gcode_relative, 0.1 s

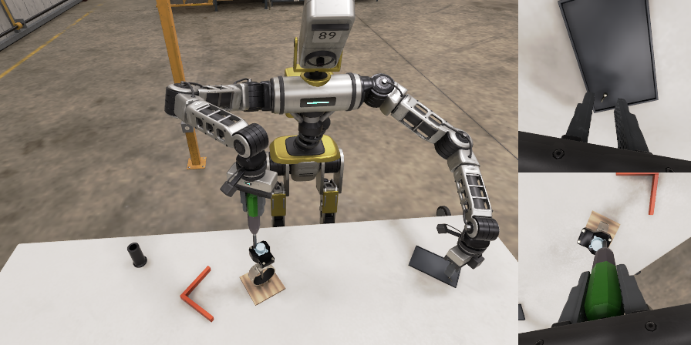R 484 -231 360, 1 -1 -100, -42 -91 0, 30. L 513 395 48, 0 -1 -100, -42 91 -1, 26. Base. Camera 1019 -227 944, -76 2 -65, 5 100 -3

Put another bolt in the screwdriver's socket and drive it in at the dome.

T1 G91 G1 X0.0 Y0.0 Z-1.1 A0.0 B0.0 C0.0 S0.9
